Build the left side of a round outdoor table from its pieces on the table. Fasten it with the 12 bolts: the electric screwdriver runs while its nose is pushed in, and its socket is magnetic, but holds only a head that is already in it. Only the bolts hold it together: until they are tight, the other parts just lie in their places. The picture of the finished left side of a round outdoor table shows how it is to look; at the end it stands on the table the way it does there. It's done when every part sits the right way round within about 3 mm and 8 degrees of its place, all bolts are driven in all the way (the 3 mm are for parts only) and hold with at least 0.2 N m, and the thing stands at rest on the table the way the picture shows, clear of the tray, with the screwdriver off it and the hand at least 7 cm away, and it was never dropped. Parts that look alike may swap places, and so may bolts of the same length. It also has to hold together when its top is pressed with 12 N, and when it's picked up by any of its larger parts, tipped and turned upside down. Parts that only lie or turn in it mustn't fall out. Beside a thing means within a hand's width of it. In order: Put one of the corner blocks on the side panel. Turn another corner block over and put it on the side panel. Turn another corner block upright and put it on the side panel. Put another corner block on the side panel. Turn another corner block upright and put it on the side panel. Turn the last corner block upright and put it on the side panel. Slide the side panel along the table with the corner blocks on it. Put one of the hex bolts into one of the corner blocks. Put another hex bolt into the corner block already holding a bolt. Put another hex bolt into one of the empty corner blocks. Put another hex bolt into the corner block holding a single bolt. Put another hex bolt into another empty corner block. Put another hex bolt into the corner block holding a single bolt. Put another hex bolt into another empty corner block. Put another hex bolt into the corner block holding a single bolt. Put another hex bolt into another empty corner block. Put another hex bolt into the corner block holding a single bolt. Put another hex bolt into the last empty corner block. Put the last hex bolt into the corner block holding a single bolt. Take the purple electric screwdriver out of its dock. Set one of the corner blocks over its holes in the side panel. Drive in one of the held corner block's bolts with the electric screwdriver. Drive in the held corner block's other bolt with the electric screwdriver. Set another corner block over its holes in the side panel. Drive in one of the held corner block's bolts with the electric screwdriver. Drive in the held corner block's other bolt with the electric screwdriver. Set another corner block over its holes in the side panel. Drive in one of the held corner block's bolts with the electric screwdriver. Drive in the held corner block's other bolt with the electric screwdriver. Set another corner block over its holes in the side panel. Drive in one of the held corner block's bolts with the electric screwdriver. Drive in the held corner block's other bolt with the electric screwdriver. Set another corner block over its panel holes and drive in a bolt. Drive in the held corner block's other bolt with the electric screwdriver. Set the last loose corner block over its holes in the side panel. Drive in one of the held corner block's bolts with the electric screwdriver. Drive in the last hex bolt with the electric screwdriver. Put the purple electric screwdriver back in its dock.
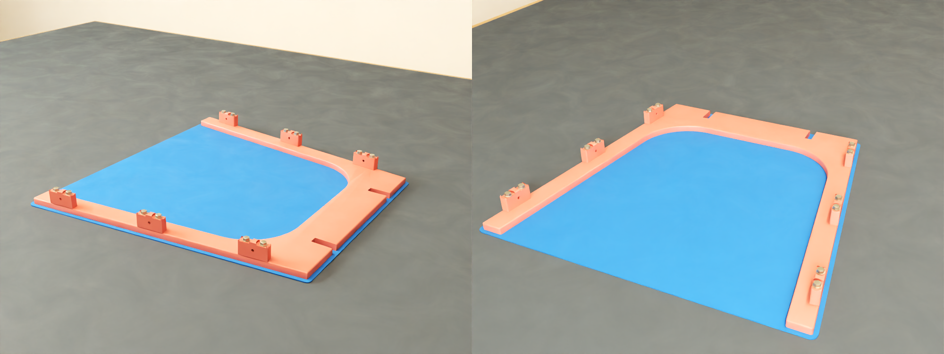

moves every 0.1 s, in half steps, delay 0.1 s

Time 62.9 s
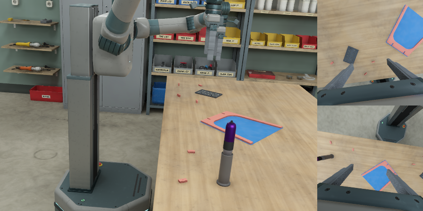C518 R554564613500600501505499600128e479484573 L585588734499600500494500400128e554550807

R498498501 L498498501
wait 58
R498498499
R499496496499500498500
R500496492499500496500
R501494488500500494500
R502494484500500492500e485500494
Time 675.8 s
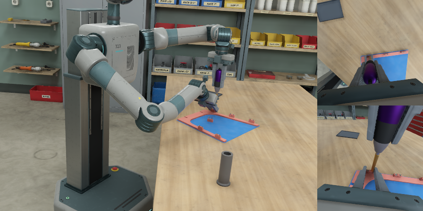C518 R582649690548561563580500440028e495625585 L582617687500600501580500441034e581557771

hold
hold
L498506499
hold
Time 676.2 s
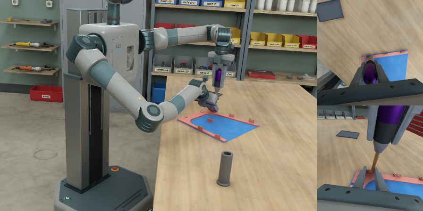C518 R582649690548561563580500440028e495625585 L582617687501600501580500441034e581557771

hold
hold
hold
hold
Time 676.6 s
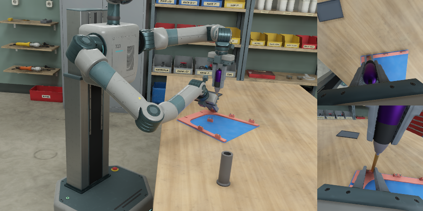C518 R582649690548561563580500440028e495625585 L582617687501600501580500441034e581558771

L498506499
hold
hold
hold
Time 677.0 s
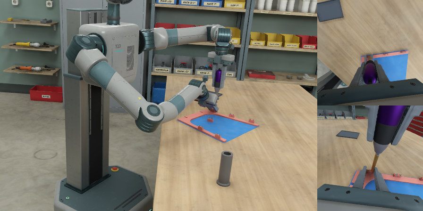C518 R582649690548561563580500440028e495625585 L582617687500600501580500441034e581558771

hold
hold
L498506501
hold
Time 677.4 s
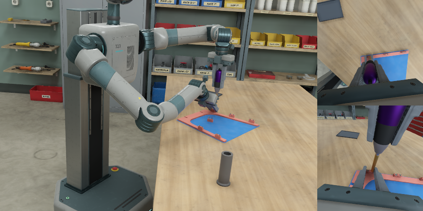C518 R582649690548561563580500440028e495625585 L582617687500600501580500440034e581558771

hold
L498506499
hold
hold
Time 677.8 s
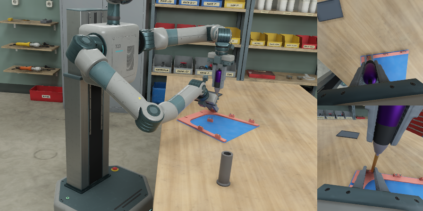C518 R582649690548561563580500440028e495625585 L582618687500600501580500441034e581558771

hold
hold
hold
L498506499
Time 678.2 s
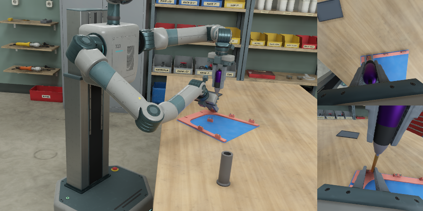C518 R582649690548561563580500440028e495625585 L582618687500600501580500440034e581558771

hold
hold
hold
L498506501
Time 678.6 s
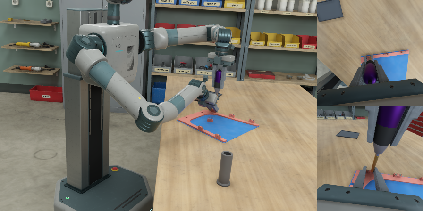C518 R582649690548561563580500440028e495625585 L582618687500600501580500441034e581558771

hold
hold
hold
L496506499
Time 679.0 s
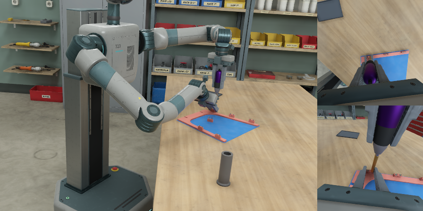C518 R582649690548561563580500440028e495625585 L582618687500600501580500440034e581558771

hold
hold
hold
hold
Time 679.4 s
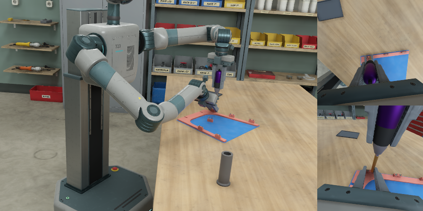C518 R582649690548561563580500440028e495625585 L582618687501600501581500441034e581558771

hold
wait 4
Le513704452
hold
L498500501
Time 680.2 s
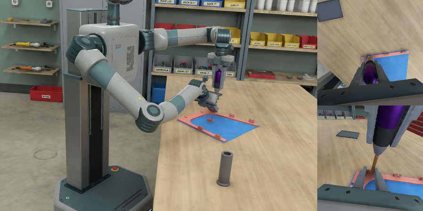C518 R582649690548561563580500440028e495625585 L582619687502600502580500440034e581560770

L500492506495498503500e503624482
L500482508e495552503
L498472506e497488512
L493468504e499464510
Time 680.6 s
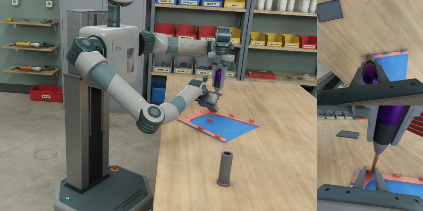C518 R582649690548561563580500440028e496626585 L582617687501600501580500440034e583580765

L488470507
L483484510e496474515
Re501502502 L482498514
L485510510e492486521
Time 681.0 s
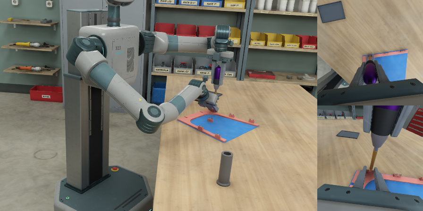C518 R582649690548561563580500440028e495626585 L581614689501600501580500440034e583575767

Re504504501 L488520507
L494516500e496484514
L496516499
L498506499e497478510
